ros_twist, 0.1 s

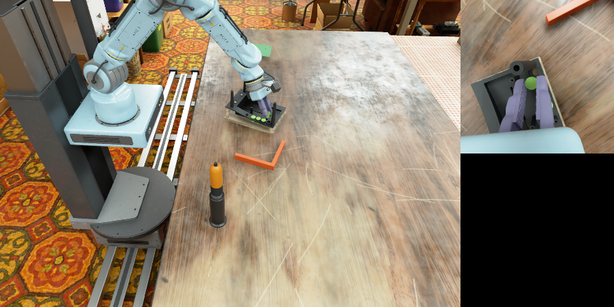R 613 -47 839, 40 -30 -87, -54 -84 4, 15. Base. Camera 549 -967 1508, -5 72 -69, 100 7 0

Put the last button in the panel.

twist: {linear: {x: -0.006, y: 0.000, z: -0.006}, angular: {x: 0.00, y: 0.00, z: 0.00}}
gripper: {position: 0.010}
cmd_vel: {linear: {x: 0.000, y: 0.000}, angular: {z: 0.00}}
